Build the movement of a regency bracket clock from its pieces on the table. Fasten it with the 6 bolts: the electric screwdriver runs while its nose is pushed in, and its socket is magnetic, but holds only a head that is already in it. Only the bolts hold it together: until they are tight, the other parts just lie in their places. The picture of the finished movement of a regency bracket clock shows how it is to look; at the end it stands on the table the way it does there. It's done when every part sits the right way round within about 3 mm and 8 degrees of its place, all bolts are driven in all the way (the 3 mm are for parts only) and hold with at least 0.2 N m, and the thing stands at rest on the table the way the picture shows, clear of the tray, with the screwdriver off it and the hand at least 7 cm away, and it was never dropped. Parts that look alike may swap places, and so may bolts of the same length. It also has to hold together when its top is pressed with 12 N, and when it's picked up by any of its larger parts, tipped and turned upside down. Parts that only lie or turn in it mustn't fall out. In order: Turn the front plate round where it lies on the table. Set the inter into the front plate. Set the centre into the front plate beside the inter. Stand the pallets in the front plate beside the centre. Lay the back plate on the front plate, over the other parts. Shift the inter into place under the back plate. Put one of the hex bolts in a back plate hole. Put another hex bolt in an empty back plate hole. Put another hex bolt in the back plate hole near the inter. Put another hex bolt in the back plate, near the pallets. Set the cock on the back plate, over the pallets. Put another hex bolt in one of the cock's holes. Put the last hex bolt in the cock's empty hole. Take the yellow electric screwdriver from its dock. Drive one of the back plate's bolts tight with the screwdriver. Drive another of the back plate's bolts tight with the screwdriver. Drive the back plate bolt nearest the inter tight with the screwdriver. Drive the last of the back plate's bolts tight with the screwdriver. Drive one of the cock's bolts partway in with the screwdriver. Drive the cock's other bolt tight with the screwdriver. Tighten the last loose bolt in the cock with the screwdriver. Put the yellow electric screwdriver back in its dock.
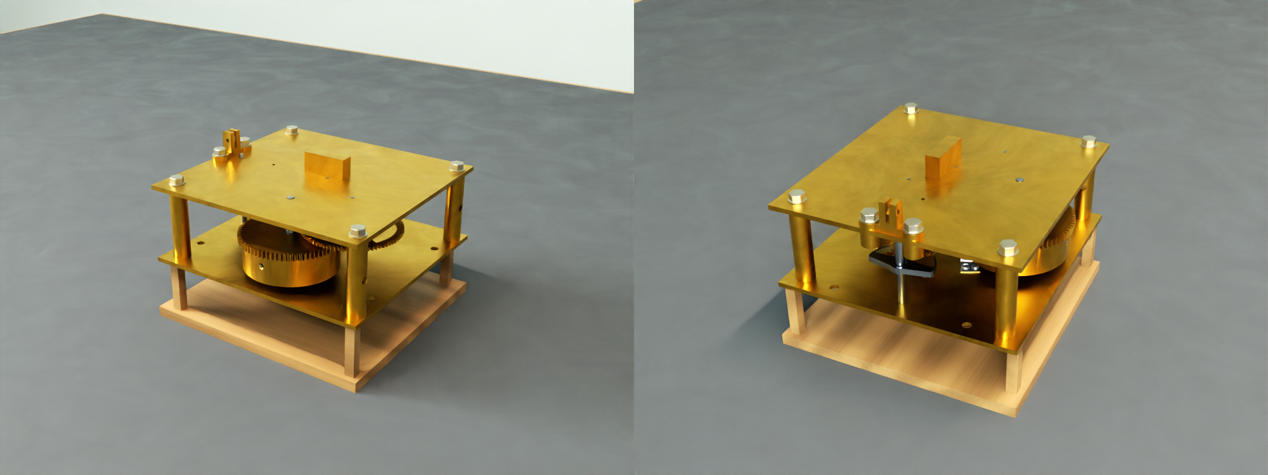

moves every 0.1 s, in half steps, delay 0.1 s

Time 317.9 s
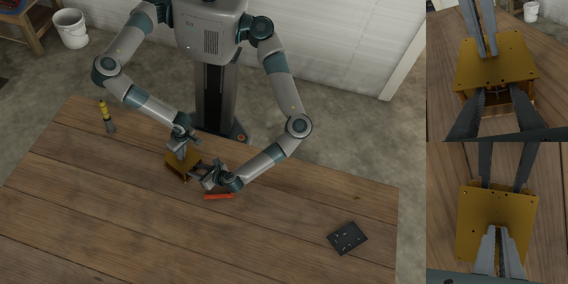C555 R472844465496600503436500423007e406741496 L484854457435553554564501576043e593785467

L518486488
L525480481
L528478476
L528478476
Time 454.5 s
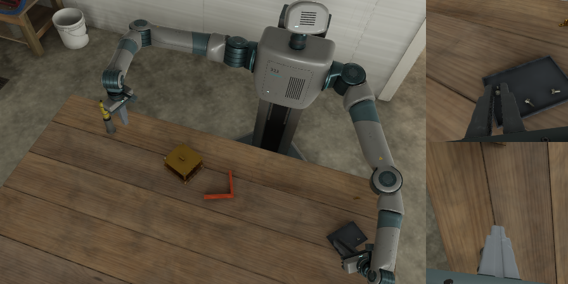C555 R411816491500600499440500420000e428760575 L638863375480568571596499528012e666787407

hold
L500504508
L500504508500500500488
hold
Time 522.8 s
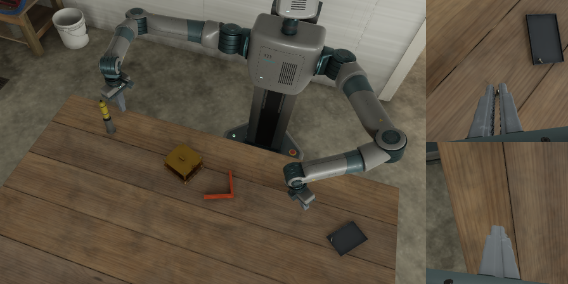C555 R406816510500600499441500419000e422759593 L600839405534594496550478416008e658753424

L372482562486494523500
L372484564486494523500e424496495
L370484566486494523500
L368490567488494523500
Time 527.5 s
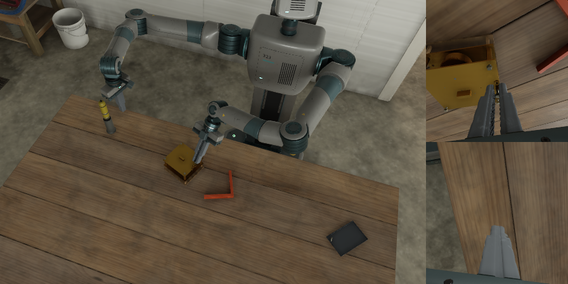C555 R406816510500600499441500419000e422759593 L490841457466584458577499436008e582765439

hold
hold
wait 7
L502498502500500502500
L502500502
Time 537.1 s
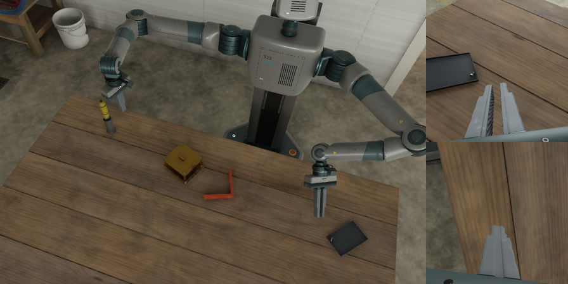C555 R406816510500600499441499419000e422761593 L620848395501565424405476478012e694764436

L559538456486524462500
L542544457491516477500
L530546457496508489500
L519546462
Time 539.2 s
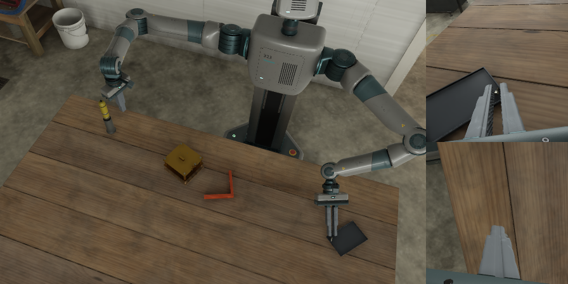C555 R406816510500600499441500419000e422759593 L633861381503557418400500496012e701774442

L502510489500530500500e548508537
L502510489500534500500
L502510489500536502500
L500508490500536502500
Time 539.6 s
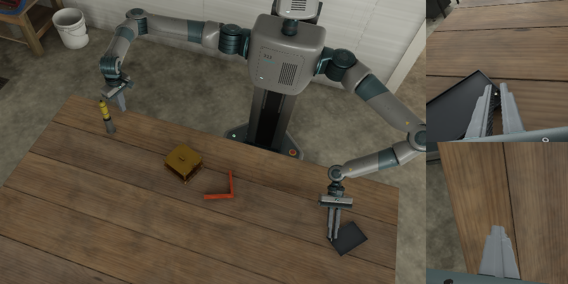C555 R406815510500600499441499419000e422759593 L632862379491557419401500512012e707774446

L502508491500530502500
L503506495500522500500
L504504497500514500500
L504504499500506500500
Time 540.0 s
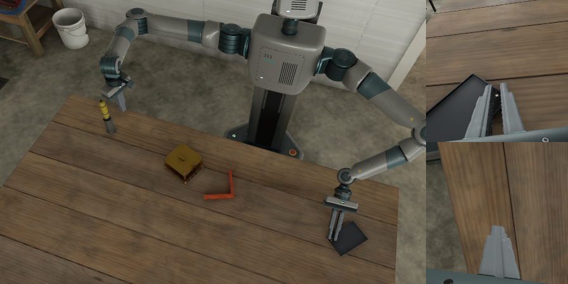C555 R406815510500600499441499419000e422759593 L632863378477557421404500527012e713773451

hold
hold
hold
L504504499500498500488
hold
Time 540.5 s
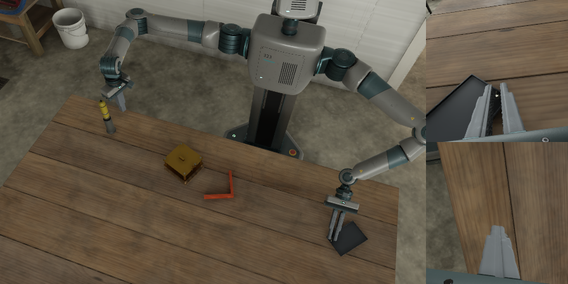C555 R406816510500600499441500419000e422759593 L632863378475557422404499530012e714773452

hold
L506504501502498498500
hold
hold
hold
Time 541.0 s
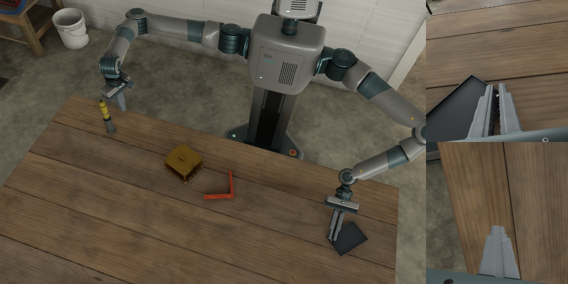C555 R406816510500600499441500419000e422759593 L632863378475557421404499529008e714773452

hold
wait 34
R502484502 L504492501
R502466502 L506472501
R502442502 L506448499
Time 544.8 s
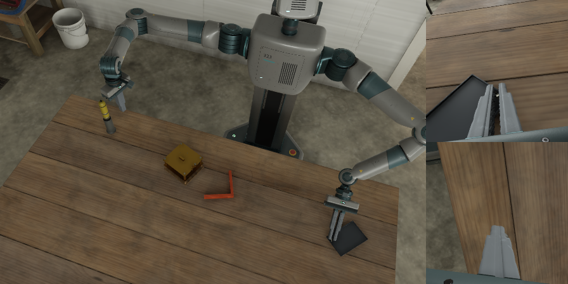C555 R406815510500600499441500419000e422759593 L632863378476557421404500529008e714773452

R502426502 L503428495
R502426502 L501428496
R500438502 L500438498
R500460502 L500458500
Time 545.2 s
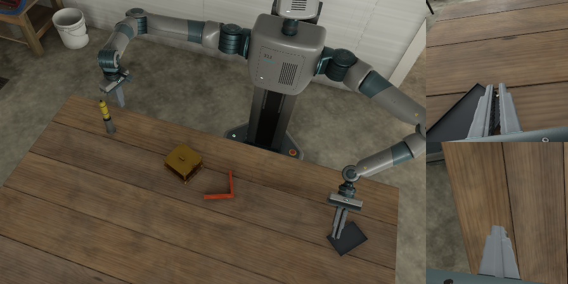C555 R406806510500600499441499419000e422758592 L633854377476557422404500529008e716768454

R502478502
hold
hold
hold
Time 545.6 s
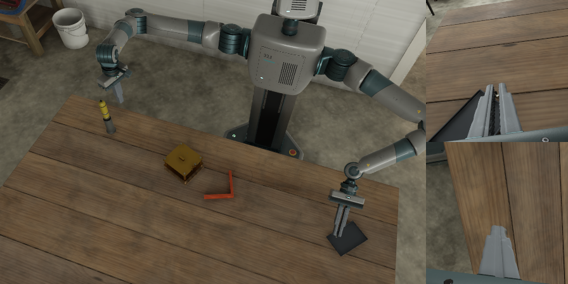C555 R406801510500600499441499419000e422757591 L633849377476558422404500529008e718766455

L500498502
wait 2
B503494500
B509482500
B515467500
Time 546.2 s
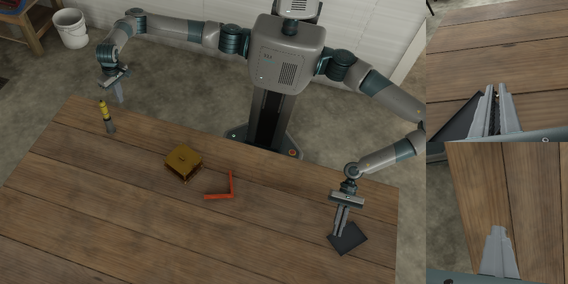C555 R405800510500600499441499419000e421757591 L632849377476557422404499529008e717766455

B520455500
B524448500
R495502505 B526445500
B525447499
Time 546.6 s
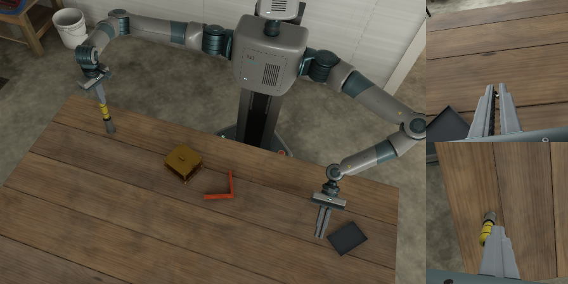C555 R384801508500600499441500419000e403757588 L610849375476557422404500529008e698766453

B521454499
B516464500
B510477500
hold
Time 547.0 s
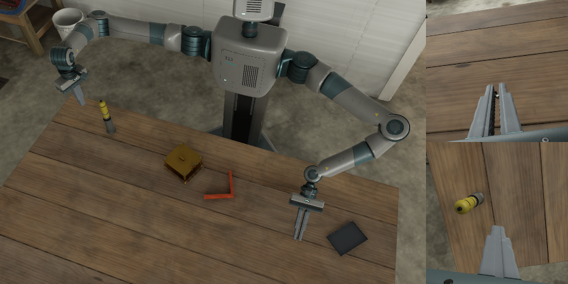C555 R364801506501600499441500419000e382757587 L591849373477558422404500529008e678766451

hold
hold
hold
hold
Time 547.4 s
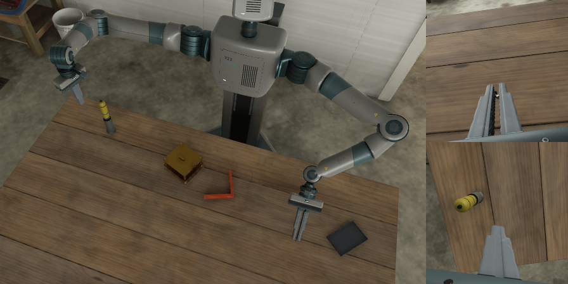C555 R364800506500600499441499419000e380757587 L591849373476557422404499529008e675766451

hold
hold
hold
hold
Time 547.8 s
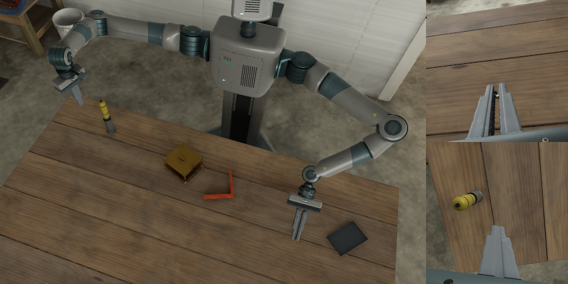C555 R363801506500600499441500419000e379757587 L590849373476558422404500529008e675766450

hold
hold
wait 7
L486498511506500497500
L464496525513502491500
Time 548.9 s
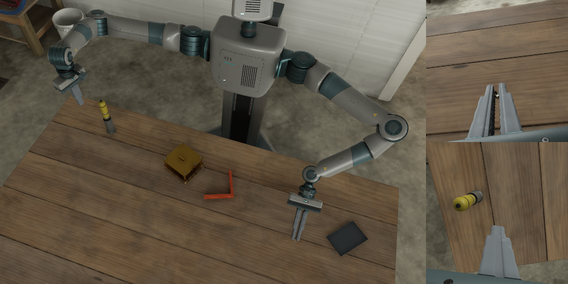C555 R363801506500600499441499419000e380757587 L590849373476558422404500529008e675766450

L433492544523502483500
L410488562532504477500
L395482576538504474500
L390478585537506472500e377430412
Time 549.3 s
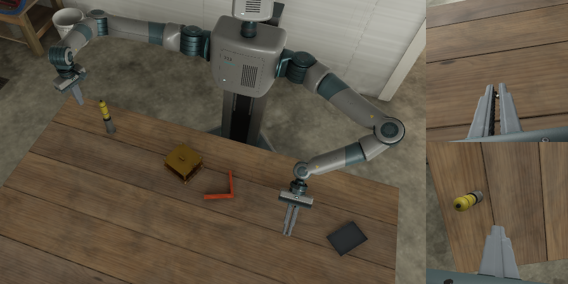C555 R363801506500600499441499419000e380757587 L580848379480568430405504530008e668763444

Re499500496 L389476587538506474500
L388478585538506474500
L388476583538506476500
L388478583536506477500
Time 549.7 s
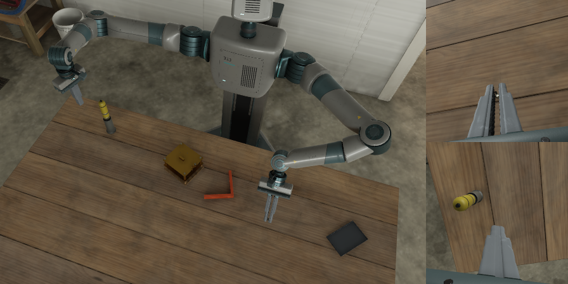C555 R363801506500600499441499419000e379757586 L562844392489583446407511535008e649752431

L388476583537508479500
L386470584537508479500
L388470585537508481500
L387472589537506481500
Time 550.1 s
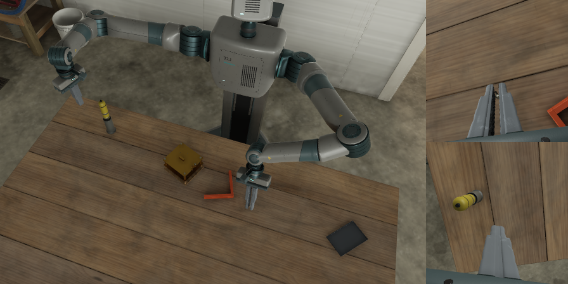C555 R363801506500600499441500419000e380757587 L543841405498593463410515541008e624743422

L391474589537506481500
L393474588537508481500
L393474586539508482500
L391476587539508482500e360508505
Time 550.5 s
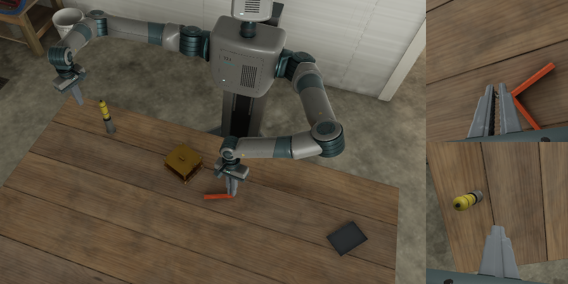C555 R363801506500600499441500419000e380757587 L526837419508598483413516548008e601738420

L389478587541508482500
L387480588543510481500
L386484592547510481500e352544523
Re499500496 L388488591549510482500
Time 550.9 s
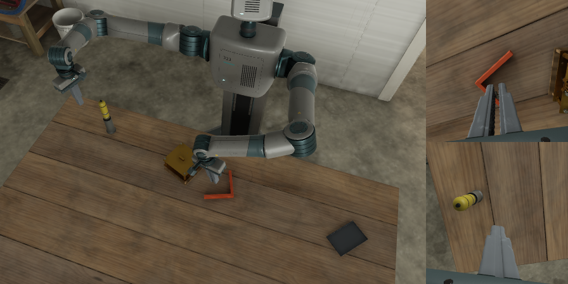C555 R363801506500600499441499419000e380757587 L508833433519598505417513555008e579740421

L395494590551510482500
L406504584551510482500
L424512570546508485500e379578548
Re499500496 L441520552537506489500
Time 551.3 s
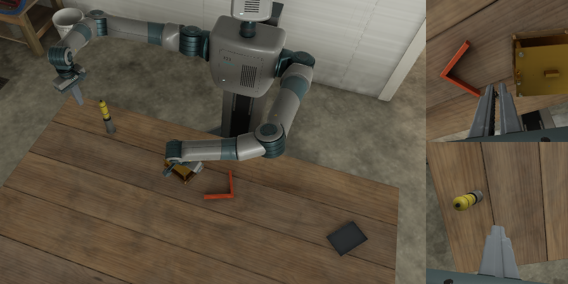C555 R363801506500600499441499419000e380757587 L491833446530590531422505562008e556751426

L460526534523504493500
L475526519
L490526510
hold
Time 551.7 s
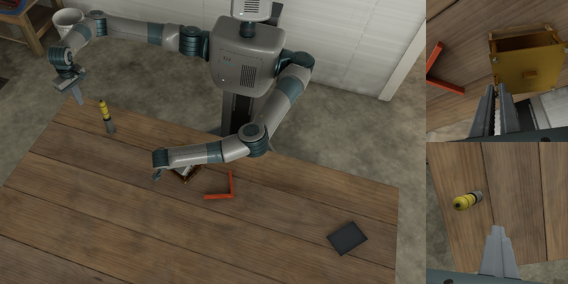C555 R363801506500600499441499419000e380757587 L484837452535584542423500564008e543759432

hold
hold
hold
hold
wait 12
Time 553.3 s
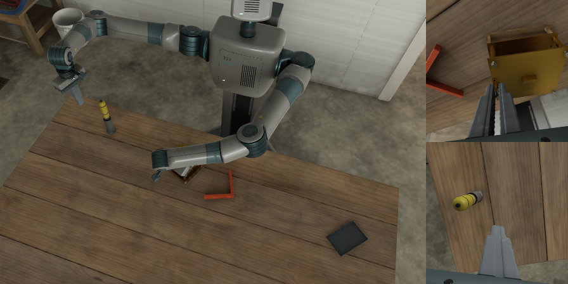C555 R363801506500600499441500419000e380757587 L483838452535584542423500564008e542761433

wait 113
L504498499
L518498486491500506500
L537496470478498514500
L565496446462498526500
L588494428450496536500
L603496414445496539500
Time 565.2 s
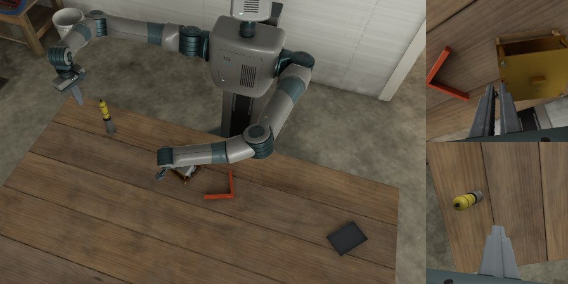C555 R363801506500600499441500419000e380757587 L487838448529590533423502564008e551756428

L611500409443496542500e679430457
L611506409445498541500
L609512409447498541500
L607516412447498541500
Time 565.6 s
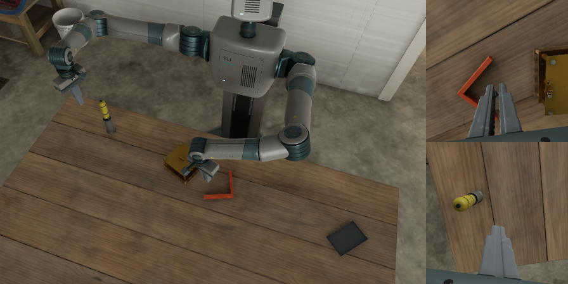C555 R363801506500600499441500419000e380757587 L504839433508600503421504561008e579745420

L607520412447496541500
L605524412445496541500
L597526414443498544500
L590534419443498544500e672610523
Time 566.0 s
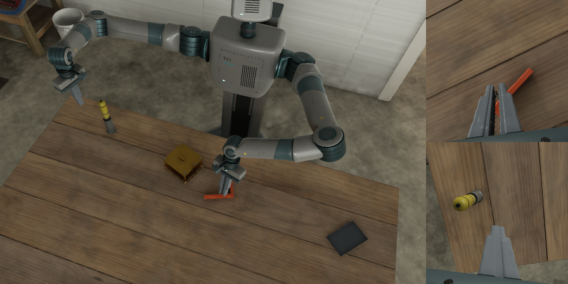C555 R363801506500600499441500419000e380757587 L521842418486596474419504558008e607745419

L585540424443498544500e671642540
Re499498496 L576546432447496541500
L566548440449498541500
L550548453456498533500
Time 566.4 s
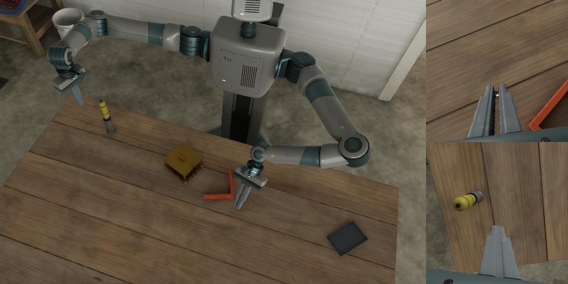C555 R363801506500600499441500419000e380758587 L535849406466578448417502556008e634763424

L539552468466500525500
L527550480479500516500
L517546491487500509500
L510540498
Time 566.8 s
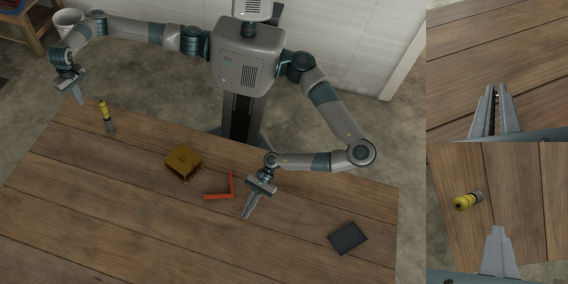C555 R363801506500600499441500419000e380757587 L541857399455560434417500556007e647780431

L505536503
L503528504
hold
hold
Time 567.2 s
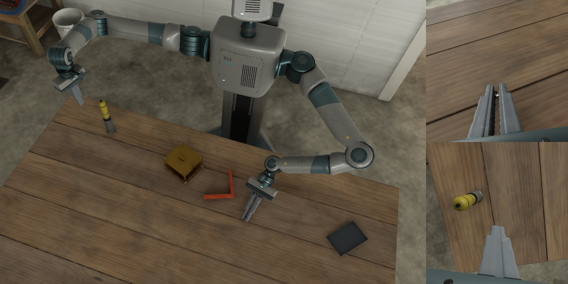C555 R363801506500600499441500419000e380757587 L542863399454557432417500556007e648785433

hold
L502504502502500500500
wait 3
L502504502502500500514
L502504502502500500508
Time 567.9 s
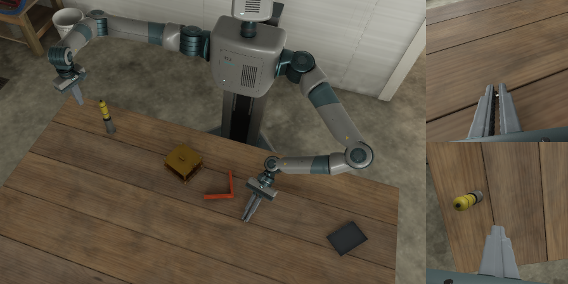C555 R363801506500600499441499419000e380757586 L542864399454557432417500556007e648786433

hold
hold
L503494504
L508488511
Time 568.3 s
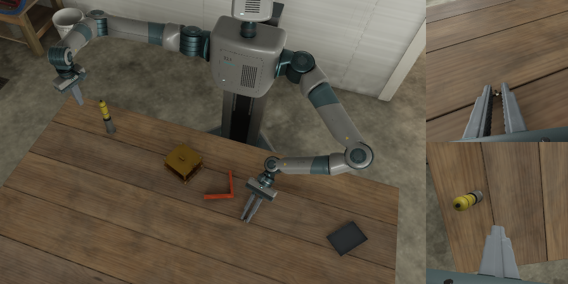C555 R363801506500600499441500419000e380757587 L542865399454557432417500556015e648786433

L512480518
L514478522
L514480520
hold
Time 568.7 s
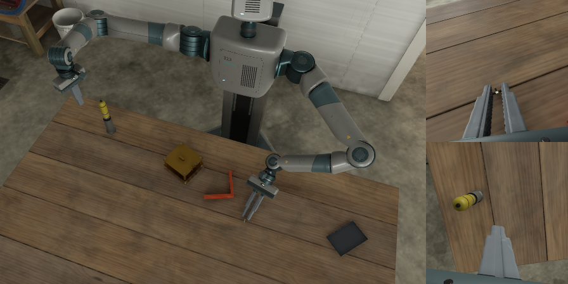C555 R363801506500600499441500419000e380757587 L544862402454557432417500556015e649785434

L505494507
hold
hold
L502498502
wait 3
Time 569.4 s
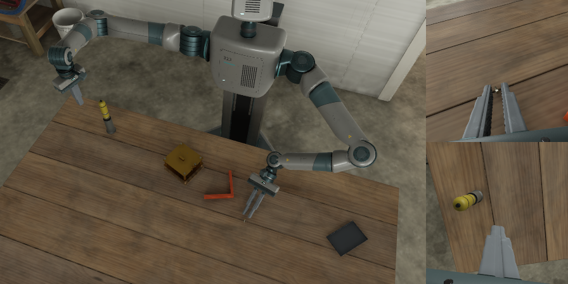C555 R363801506500600499441500419000e380757587 L544861403454557432417500556015e650785434

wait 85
L502498502500496500500
L502500500500488500500
L500502500500476500500
L500504498500468500500
L498506498500464500500
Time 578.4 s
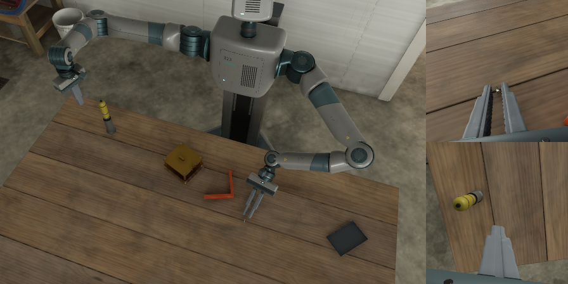C555 R363801506500600499441499419000e380757587 L544861403459557429413500549015e648786434

L499508496500468500500
L499510494498474500500
L500512490
L497512486
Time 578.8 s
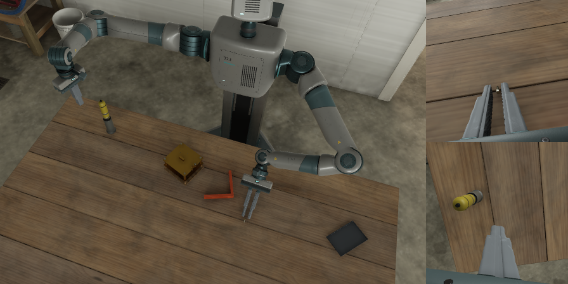C555 R363801506500600499441500419000e380757587 L544863402472557423406500534015e639792431

L497510482
L497508484
L498506490
hold
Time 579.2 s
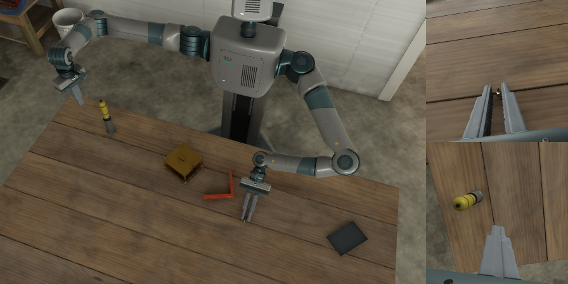C555 R363801506500600499441499419000e380757587 L543865399473557422405500532015e637794431

hold
hold
L502502498500500500484
hold
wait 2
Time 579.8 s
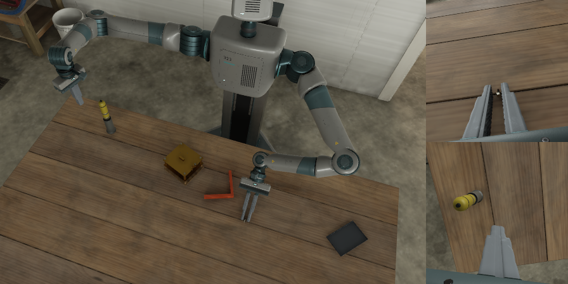C555 R363801506500600499441499419000e380757586 L543865399473557422405500532016e637794431

hold
hold
hold
hold
hold
hold
hold
hold
hold
L502502500
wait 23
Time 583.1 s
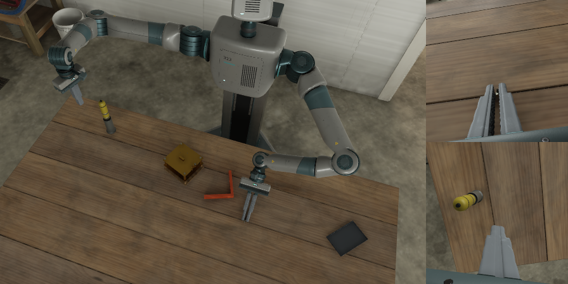C555 R363801506500600499441499419000e380757586 L543865399473557422405500532008e637794431

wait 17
L500494502506500497500
L500476508516502489500
L489454518531504480500e473422467
L474430534543506469500e451400457
L455420550552506463500
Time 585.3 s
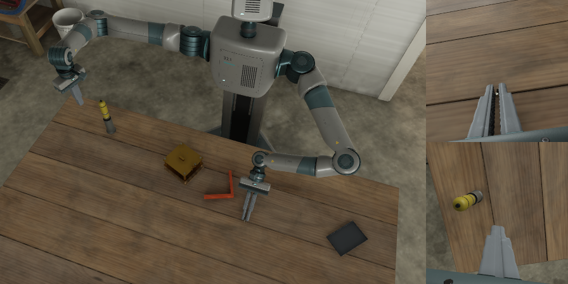C555 R363801506500600499441500419000e379757586 L542862400476563426406502533008e636789429

L437422563556508463500
L425428574556508463500
L416434582556510464500
L409436587555510467500
